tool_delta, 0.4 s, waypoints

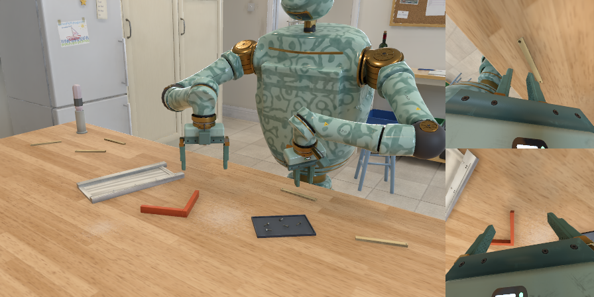R -50 425 1052, 0 100 0, 100 0 7, 110. L 247 482 1072, 11 94 32, -97 17 -17, 30. Base. Camera 1286, 0 33 94, 100 -1 0

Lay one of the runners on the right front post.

R499500499 L511511504481519445500 B500501500
